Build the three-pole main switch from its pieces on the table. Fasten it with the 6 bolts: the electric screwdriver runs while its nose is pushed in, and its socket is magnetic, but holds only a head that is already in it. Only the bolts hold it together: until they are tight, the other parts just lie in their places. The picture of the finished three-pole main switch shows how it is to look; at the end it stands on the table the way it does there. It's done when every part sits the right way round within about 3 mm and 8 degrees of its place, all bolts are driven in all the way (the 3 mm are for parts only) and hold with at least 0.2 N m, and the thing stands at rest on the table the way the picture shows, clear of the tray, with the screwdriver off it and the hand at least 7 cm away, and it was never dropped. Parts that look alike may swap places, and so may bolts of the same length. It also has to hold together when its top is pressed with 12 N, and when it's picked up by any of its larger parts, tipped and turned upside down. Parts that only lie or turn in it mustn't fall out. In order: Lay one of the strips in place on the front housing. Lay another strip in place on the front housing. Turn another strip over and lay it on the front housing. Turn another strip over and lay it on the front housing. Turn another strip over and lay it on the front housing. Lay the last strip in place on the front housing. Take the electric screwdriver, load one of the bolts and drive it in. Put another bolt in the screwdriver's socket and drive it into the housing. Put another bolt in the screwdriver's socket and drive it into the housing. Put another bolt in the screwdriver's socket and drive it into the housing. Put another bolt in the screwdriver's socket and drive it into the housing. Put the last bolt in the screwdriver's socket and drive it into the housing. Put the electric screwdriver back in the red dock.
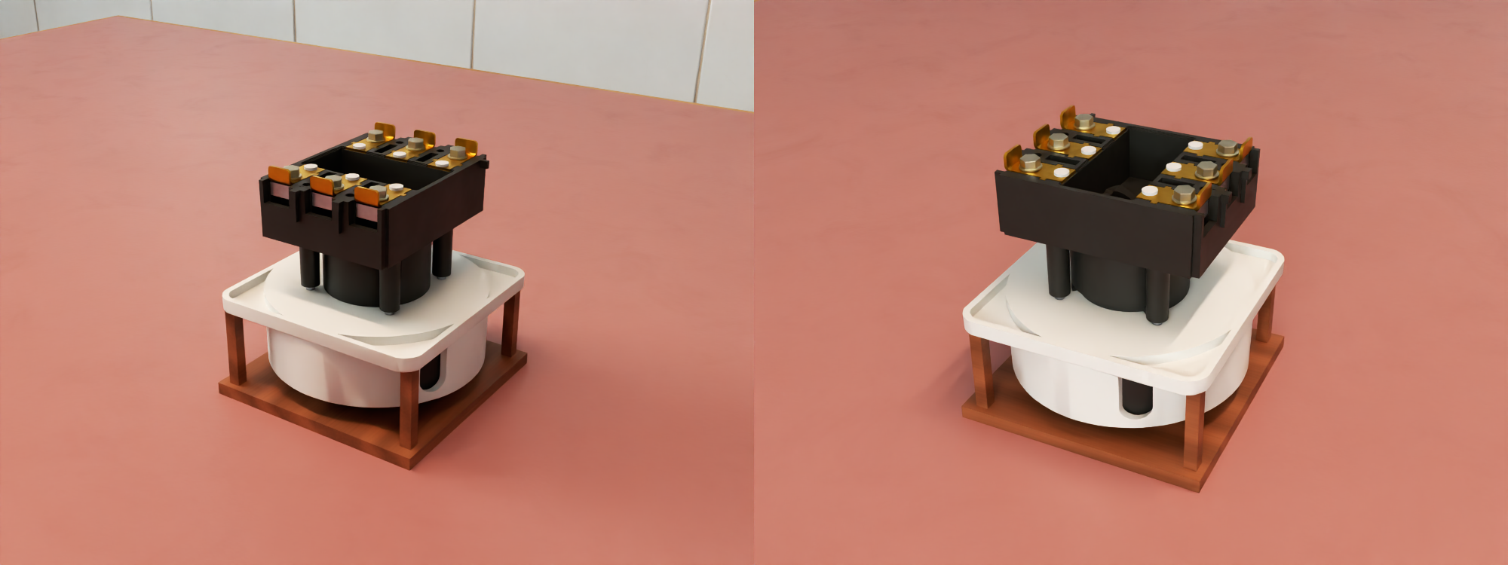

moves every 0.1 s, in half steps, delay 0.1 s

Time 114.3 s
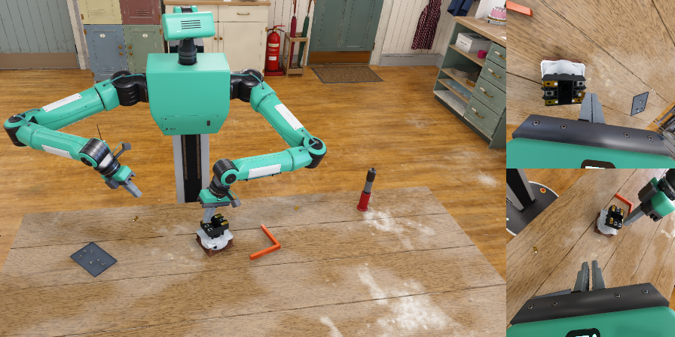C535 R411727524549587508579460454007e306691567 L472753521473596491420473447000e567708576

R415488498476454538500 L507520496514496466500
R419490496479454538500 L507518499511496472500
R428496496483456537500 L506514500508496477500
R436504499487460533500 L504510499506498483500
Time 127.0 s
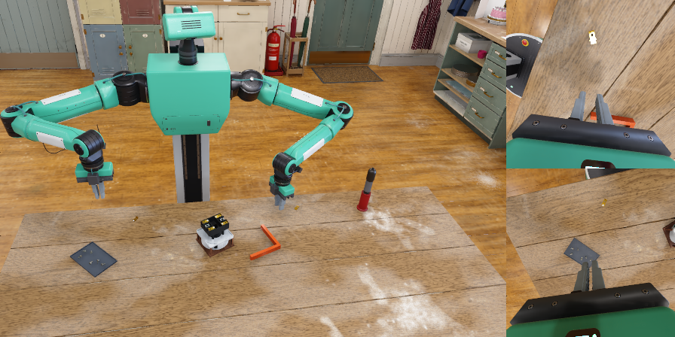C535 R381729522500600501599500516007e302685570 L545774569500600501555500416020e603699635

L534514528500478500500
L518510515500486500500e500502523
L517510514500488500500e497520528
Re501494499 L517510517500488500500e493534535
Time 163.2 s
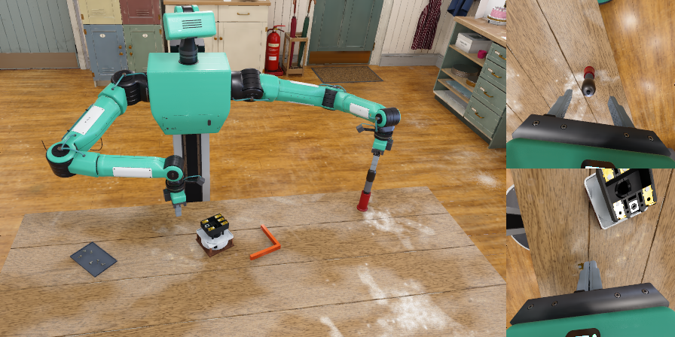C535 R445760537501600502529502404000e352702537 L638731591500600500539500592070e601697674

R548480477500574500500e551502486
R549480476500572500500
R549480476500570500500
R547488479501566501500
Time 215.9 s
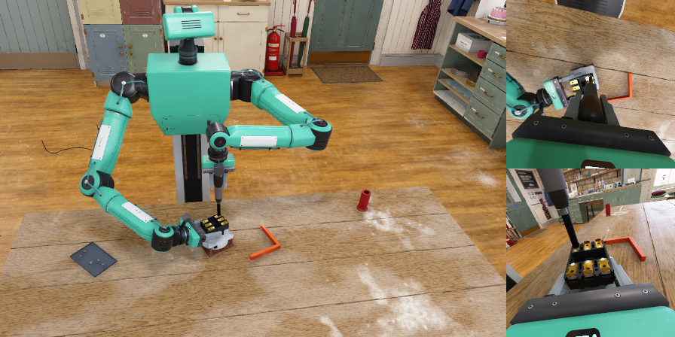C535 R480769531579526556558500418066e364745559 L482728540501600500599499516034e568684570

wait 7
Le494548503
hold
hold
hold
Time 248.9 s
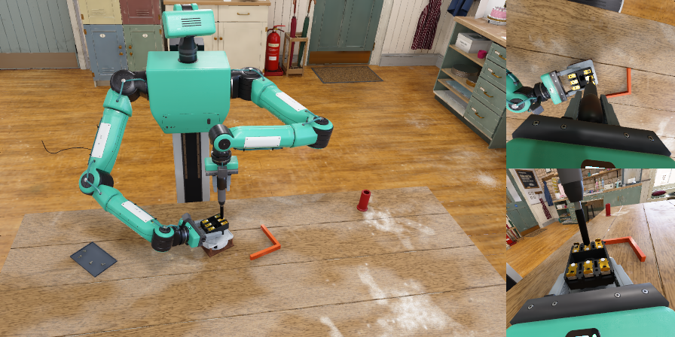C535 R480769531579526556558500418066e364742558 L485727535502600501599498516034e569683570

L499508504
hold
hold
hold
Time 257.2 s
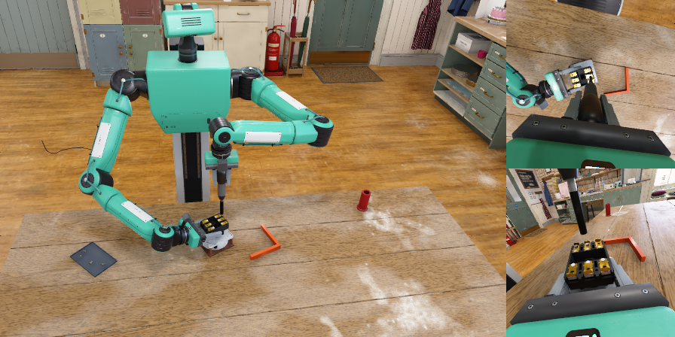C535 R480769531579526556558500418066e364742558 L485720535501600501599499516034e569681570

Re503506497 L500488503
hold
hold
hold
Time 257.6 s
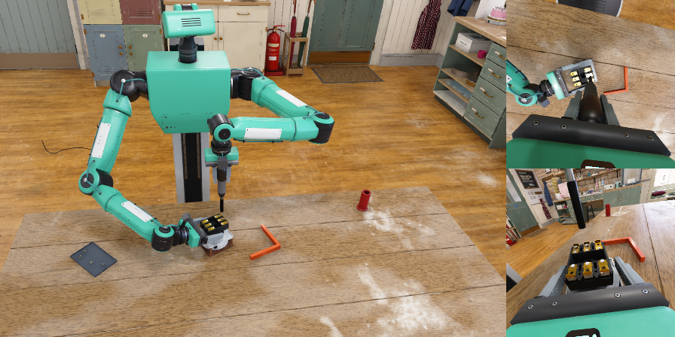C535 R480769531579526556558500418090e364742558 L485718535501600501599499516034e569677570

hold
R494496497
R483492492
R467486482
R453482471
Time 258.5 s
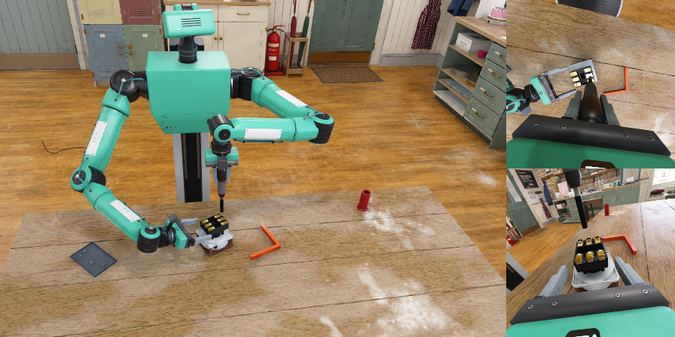C535 R468763523578528555557502418090e357737556 L485718535501600501599499516034e569678570

R428502488524518549460
R425514488524522555460
R424520486524524555469
R422518488523528554500
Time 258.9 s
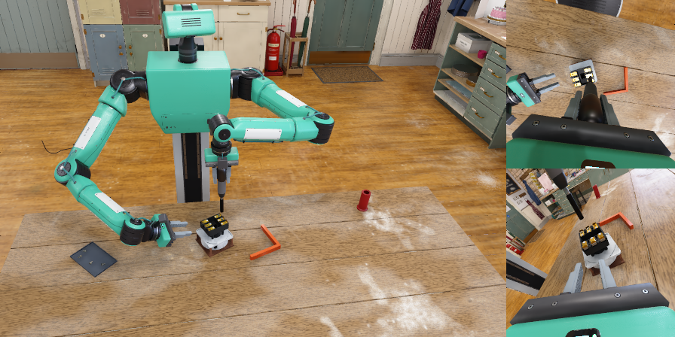C535 R454762520573544552542531414021e345728554 L485718535501600501599499516034e569678570

R424518489522530552500
R425520488520532551500
R426520486519536549500
R424516483516538549500
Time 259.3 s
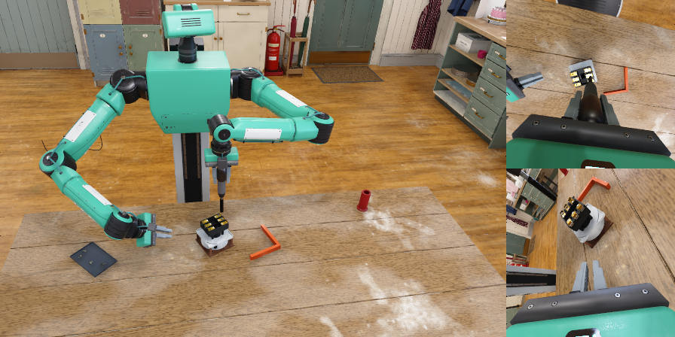C535 R437767517564563545506555416010e334719554 L485718535501600501599499516034e569678570

R424514483514540548500
R422514485513542547500
R422512488512544545500
R425510488509546545500
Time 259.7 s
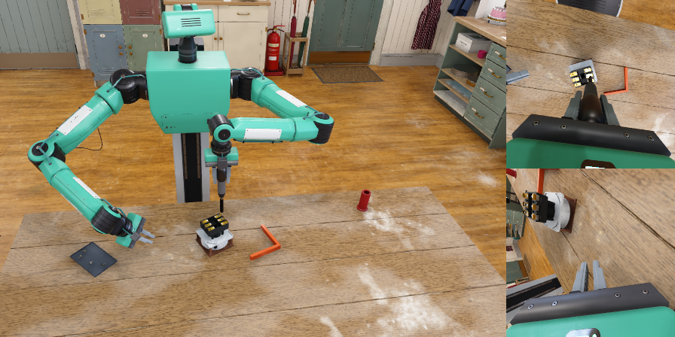C535 R421771513551578536462558428010e326710555 L485718535501600501599499516034e569678570

R425512485506548542500
R424514486503550540500
R422516485502552538500e476470510
R422514485500554537500
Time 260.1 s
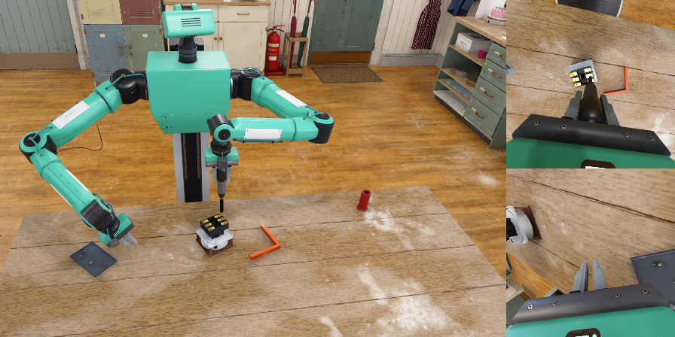C535 R405774510536590525425544451010e319704558 L485718535501600501599499516034e569678570

R424512483497554537500
R422514488496554535500
R426514489493552530500
R435516492492548526500
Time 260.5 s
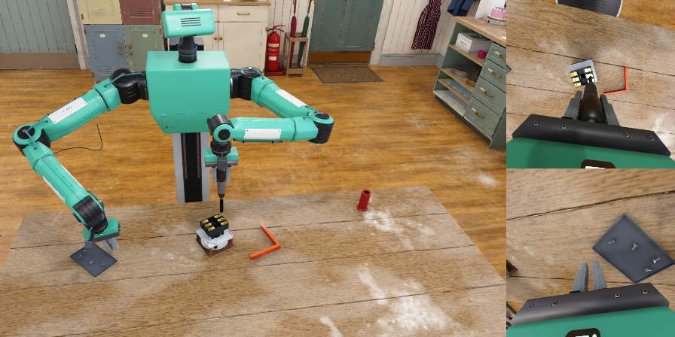C535 R388777506518597513403520486010e313698562 L484718535501600501599499516034e569678570

R443518492492542523500
R452518492490534518500
R460518492492528514500
R473514496494520509500
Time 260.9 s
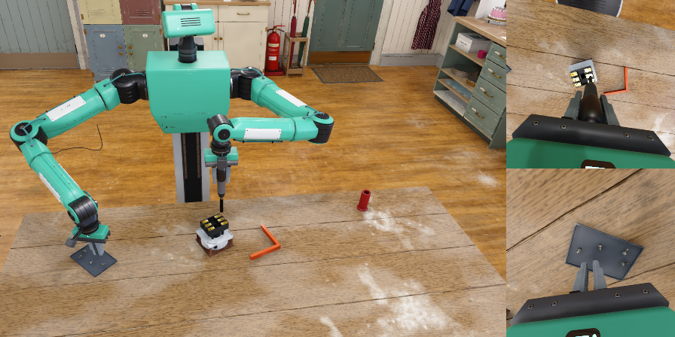C535 R375781504505600504401504516010e310697565 L484718535501600501599499516034e569678570

R484508499497512506500
R493502501
hold
hold
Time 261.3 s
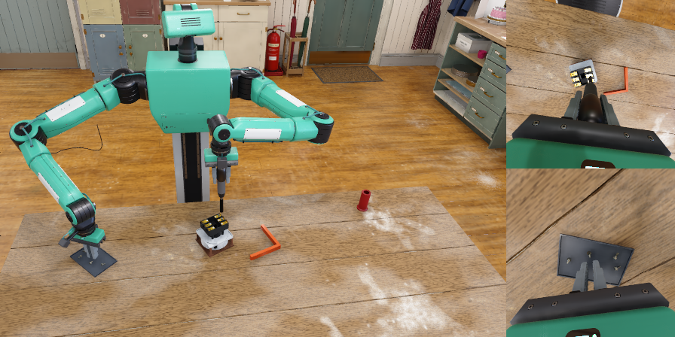C535 R371784503501600501403500526010e309698566 L484718535501600501599499516034e569678570

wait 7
R501498501
R499504499499500501500
R496512493
R497516494
R499514496
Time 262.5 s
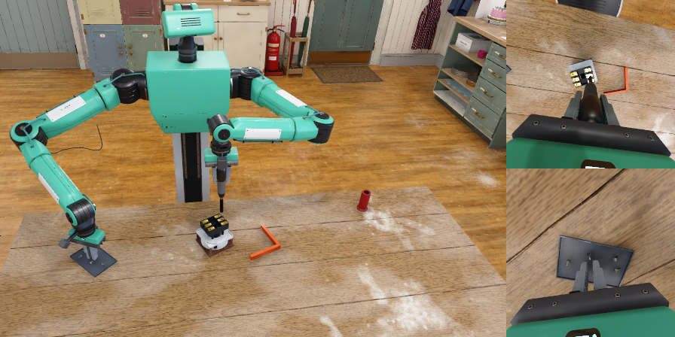C535 R370785502500600500403500526010e310698565 L484718535501600501599499516034e569678570

R501510499
R501508501
R501504501
R501500501
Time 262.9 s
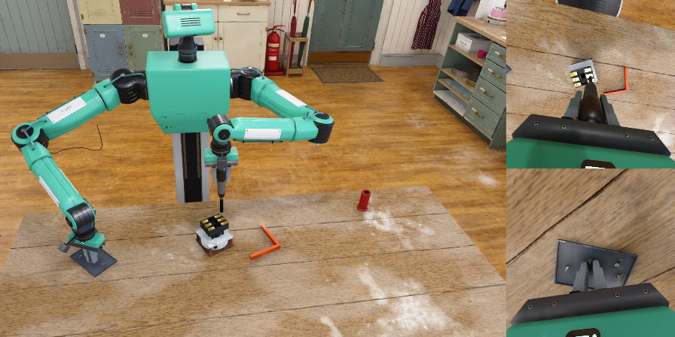C535 R370788501500600500403500526010e311700565 L484718535501600501599499516034e569678570

hold
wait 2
R501498501499500501490
hold
hold
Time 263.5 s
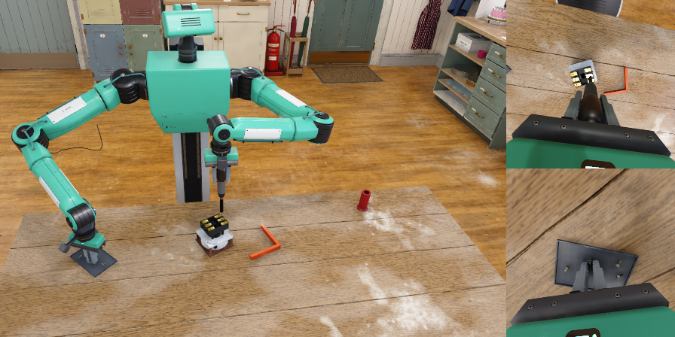C535 R370788501500600500403500526009e311700565 L484718535501600501599499516034e569678570

hold
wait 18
R500496503 L499496501
R500484503 L490494493
R503470503500498497500 L477490486
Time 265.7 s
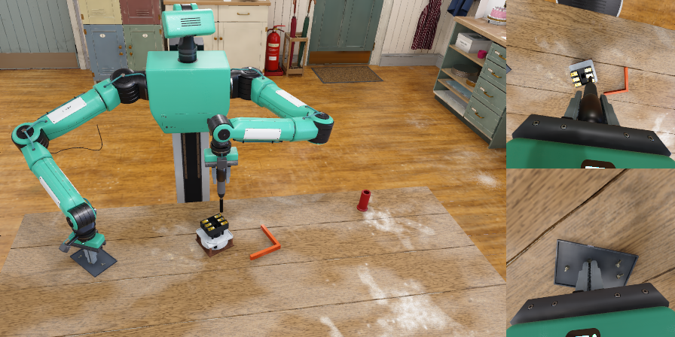C535 R370788501499600500403499526003e311700565 L484718535501600501599499516034e569678570

R517458503504486493500 L457484472
R534454505507472487500 L440480461499500501500
R551464508511456480500 L429478449
R564478510514446472500 L425480442
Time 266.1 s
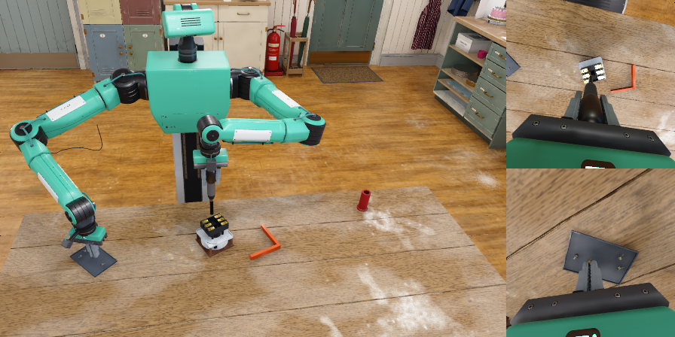C535 R375780502506600504401505512003e310698565 L474715528501600501599499516034e560676564

R571486514511440466500e524510476 L428488445
R574486517508440463500 L438502452499502501500
R572482515504442462500 L452516463
R574482514501442459500 L463524472
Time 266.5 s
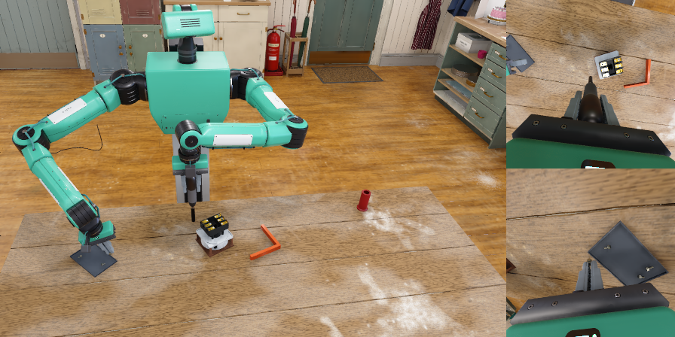C535 R390777504525595518409530471003e314699561 L459715516501600501599499515034e544675555

R574484511498442456500 L477526483
R575484512496444456500 L487520493
R574484514494448455500 L496510499
R574484514491450452500
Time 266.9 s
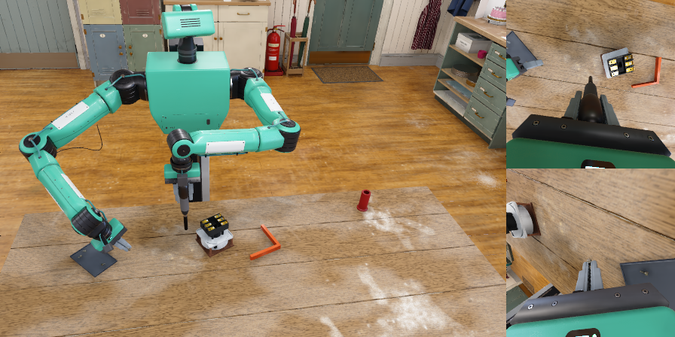C535 R405774506544584531441553439003e320705557 L454720512500600501599499515034e538677553

R572486512488452449500
R571484511484454448500
R571484511483458446500
R569482512481460445500
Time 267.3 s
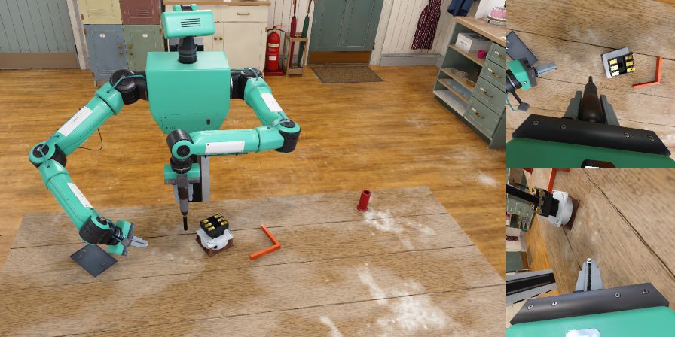C535 R420771508559568542488560421003e327713555 L454720512500600500599500515034e537677553

R569480512478462445500
R569480510477466444500
R569482510476470442500
R569482507474472441500
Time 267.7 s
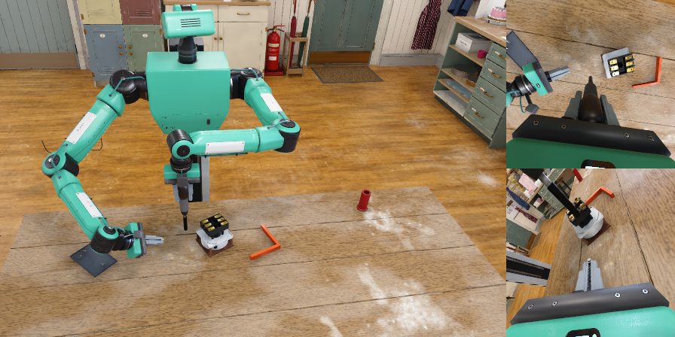C535 R434768510571548551532542415003e337722554 L454720512500600500599500515034e537677553

R565484508474476444500
R559486511476482448500
R554486517481488459500
R547488521487494473500
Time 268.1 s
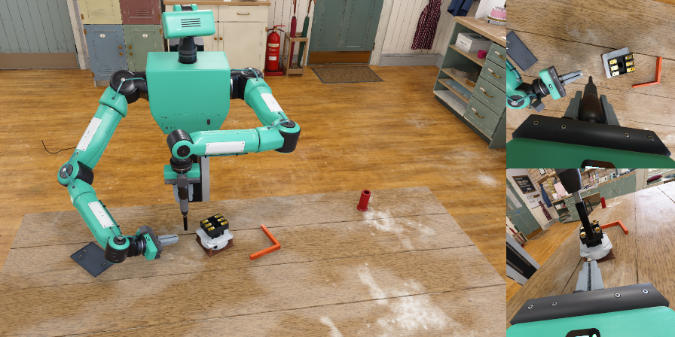C535 R447765511578528556556509418003e349731554 L454720512500600500599500515034e537677553

R537490520494496486500
R527492518497498494500
R514494511
hold
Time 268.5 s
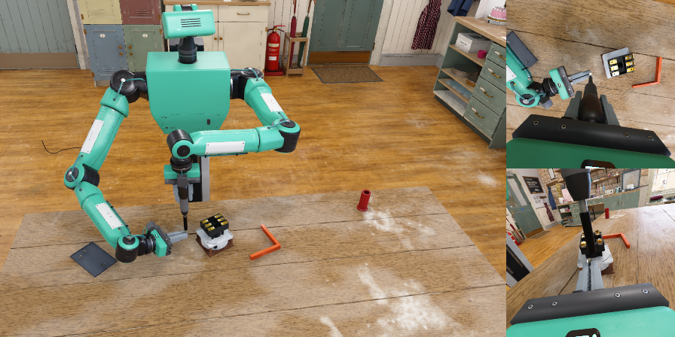C535 R455763515579523557558500419003e353735555 L454720512500600500599500515034e537677553

hold
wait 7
R503496500
R503492494
R503488489500502500500
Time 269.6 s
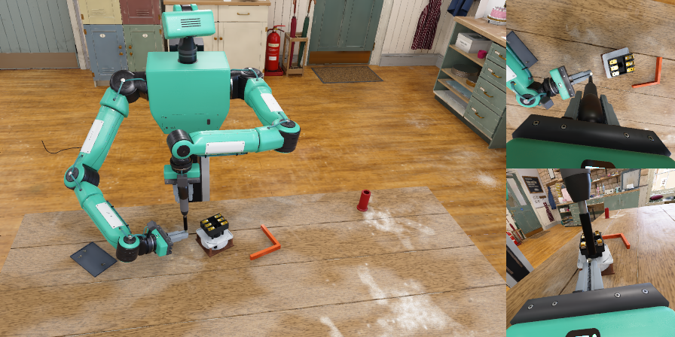C535 R455763515579523557558500419003e353735555 L454720512500600500599500515034e537677553

R503486489
R501484493
R500482497
R500482500
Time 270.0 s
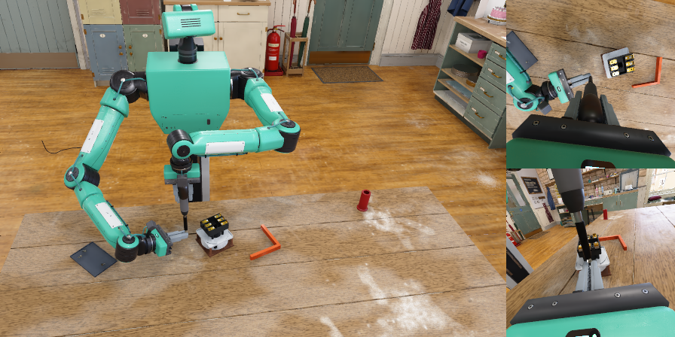C535 R455760512579523556558500418003e354734554 L454720512500600500599500515034e537677553

R500484503
R501484501
R501486501499500499500
R503488503
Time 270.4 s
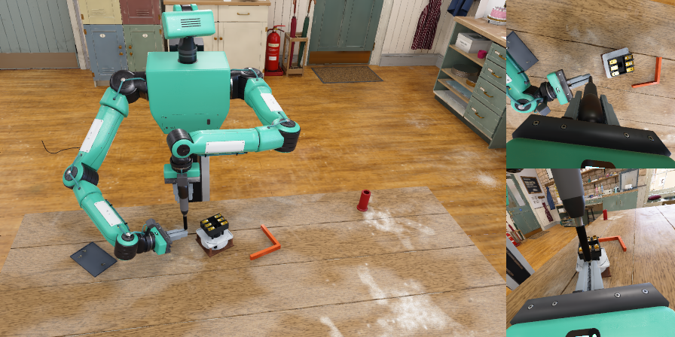C535 R455758512579524556558500418003e353733554 L454720512500600500599500515034e537677553

R501490504
R501490504503500497500
R500492503507500490500 L501504501501500501500
R500492503511500483500 L501502501
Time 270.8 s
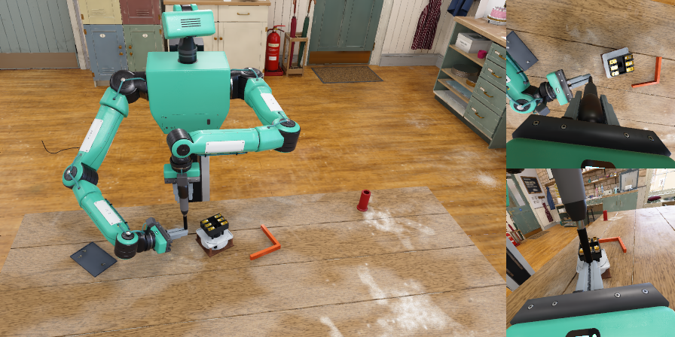C535 R455757512580523556558500418002e353733554 L454720512500600500599500515034e537677553

R503492503513500482500
R503490503511500483500
R501490504507500490500e514502500 L501504504
R501496504
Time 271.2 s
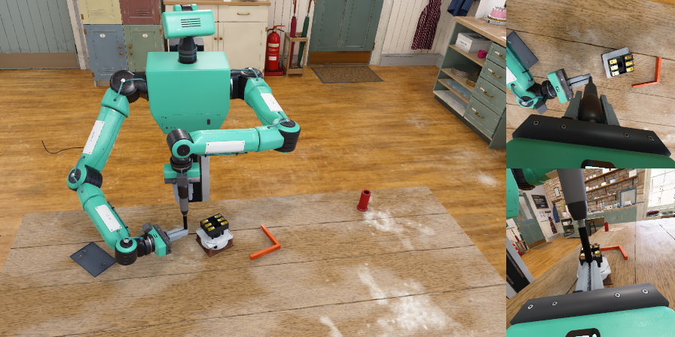C535 R455756512581509557558500418003e356736555 L454719512500600501599500515034e537677553

R501504504
R500508503
hold
hold
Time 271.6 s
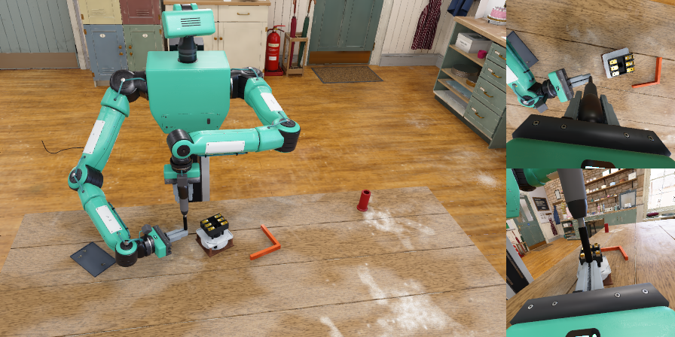C535 R455758512581508557558500418003e356736556 L454720512500600501599500515034e537677553

R500500503
hold
hold
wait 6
R501498501500500500540
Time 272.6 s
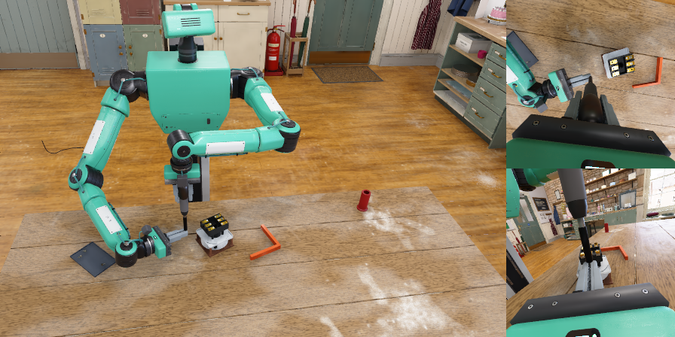C535 R455758512581508557558500418003e357737556 L454720512500600501599500515034e537677553

R501498501500500500540
R500498503500500500540
R500498503500500500540
R500498503500500500535
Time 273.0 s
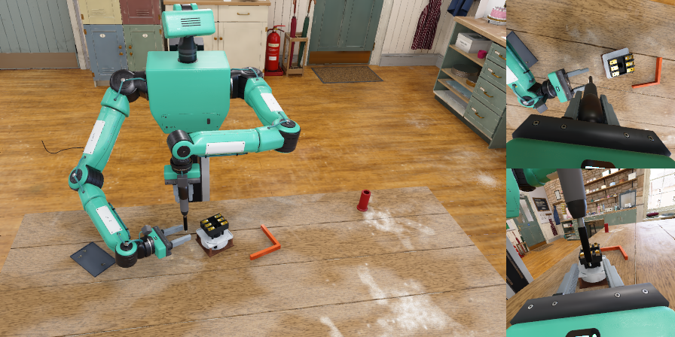C535 R455758512581508557558500418055e357737556 L454720512500600501599500515034e537677553

hold
hold
hold
R506500506499500501500 L507494507
R513506513496500504500 L518494513
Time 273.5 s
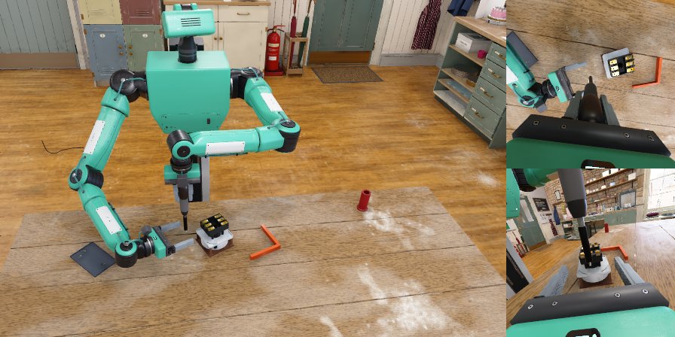C535 R455758512581508557558500418090e357737556 L454720512500600501599500515034e537677553

R526518525494500509500 L538494521500498500500
R540530537490500513500 L560494531
R550532544487500516500 L575494541
R555530544487500516500 L587498549
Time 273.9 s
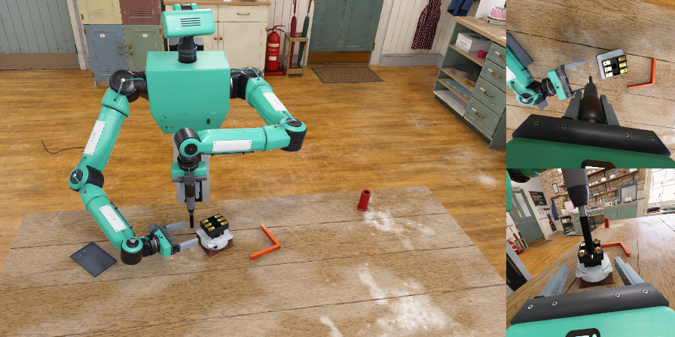C535 R460762517581514557558500418090e357738556 L461720516500600501599500516034e545677556

R554524539493500513500 L587498552
R550516535496500507500 L582496548
R547510532497500503500 L570496541
R544506532 L557500534
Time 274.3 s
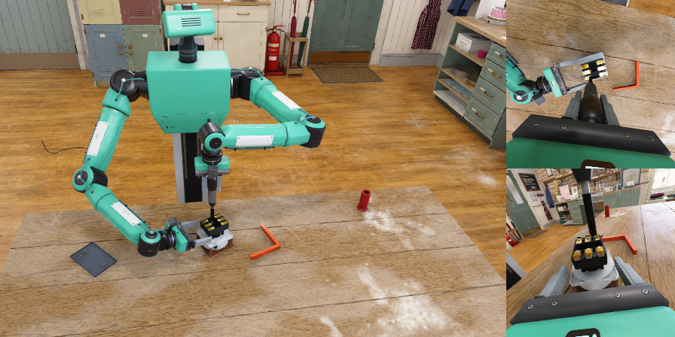C535 R471768525579525556558500418090e360739557 L479720526500600501599500516034e562678565

R537504528 L537506522
R527502521 L518512513
R513500513 L507512504
R503500506
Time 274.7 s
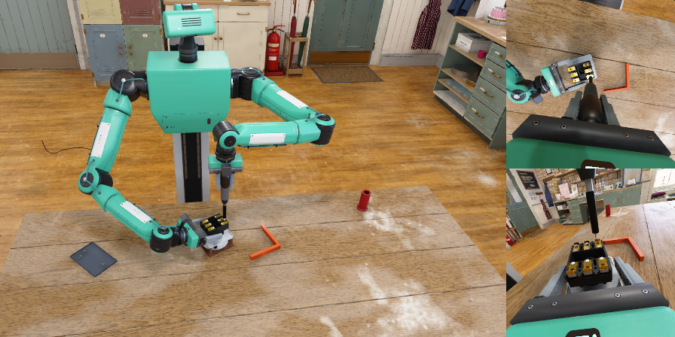C535 R479769530579526556558500419090e364741557 L488722530500600501599500516034e570680571

R500498503
R500498503500500500460
R500498503500500500460
R499498501499500501460
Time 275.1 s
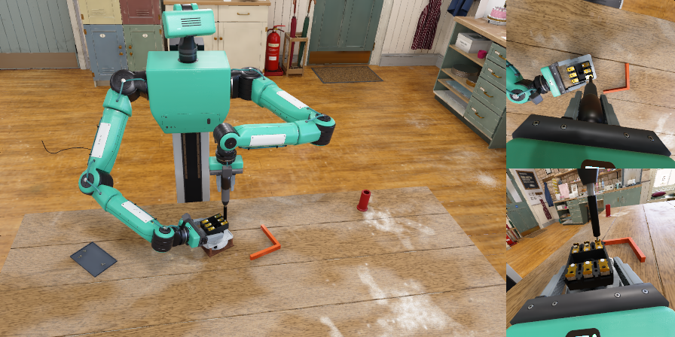C535 R480769531579525556558500418076e364741558 L488723530500600501599500516034e571680571

R499498501500500500490
R499498501500500500490
R499498501499500501490
hold
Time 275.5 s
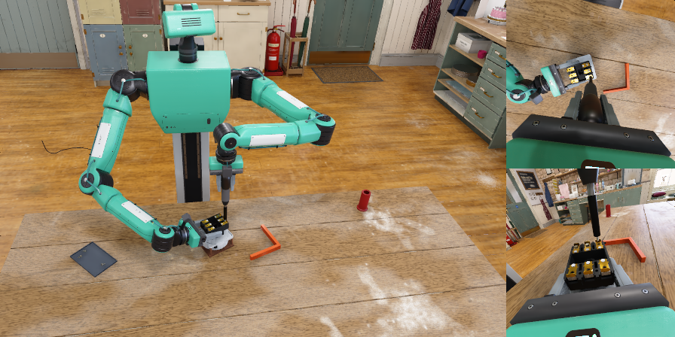C535 R480769531579525556558500419066e364741558 L488723530500600501599500516034e571680571

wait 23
L499498504
L499500501
L499502501
L499502501
L499502501
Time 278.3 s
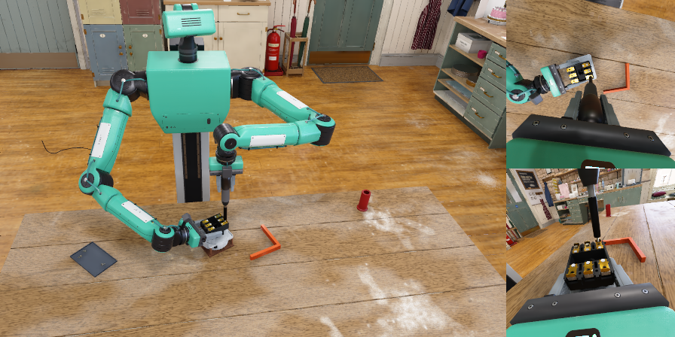C535 R480769531579526556558500419066e364741558 L488723530500600501599500516034e571680571

L499502501
L499502501
L499500501
L499500501
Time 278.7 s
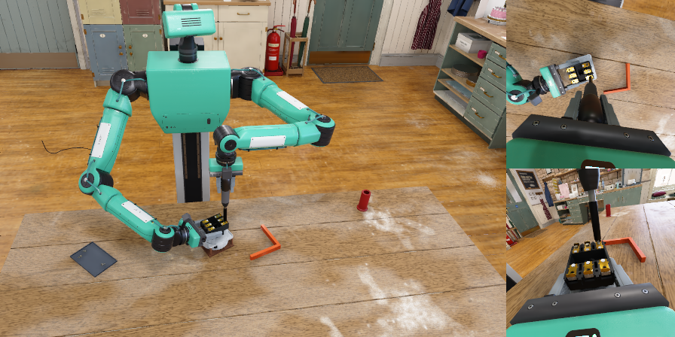C535 R480769531579526556558500419066e364741558 L488725530500600501599500516034e571681571

hold
hold
hold
hold
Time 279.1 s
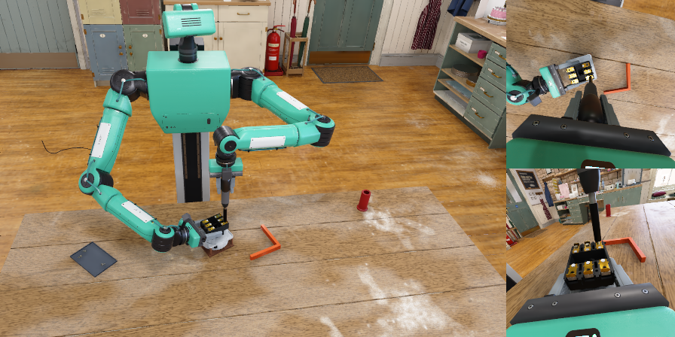C535 R480769531579526556558500419066e364741558 L488725530500600501599500516034e570681571

hold
L500498503
L500502503
L500506503
L499508501
L499508501
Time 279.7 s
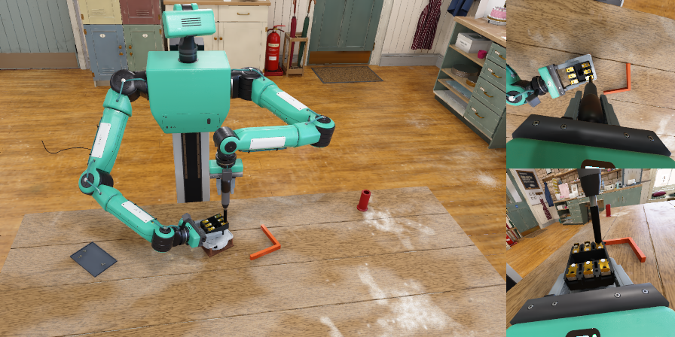C535 R480769531579526556558500419066e364741558 L489726530500600501599500516034e571682572

L499508501
L500506503
hold
L500506503
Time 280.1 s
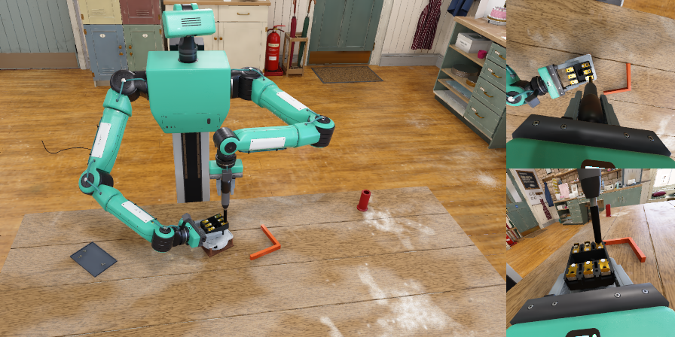C535 R480769531579526556558500419066e364741558 L488727530500600501599500516034e571682572

hold
L499508501
hold
hold
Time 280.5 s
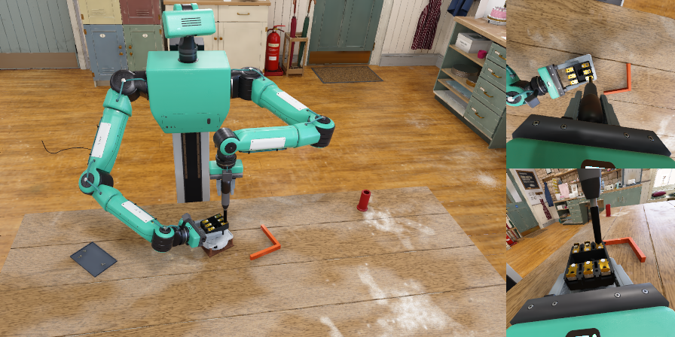C535 R480769531579526556558500419066e364741557 L488727530500600501599500516034e571682572

hold
hold
L500506503
hold
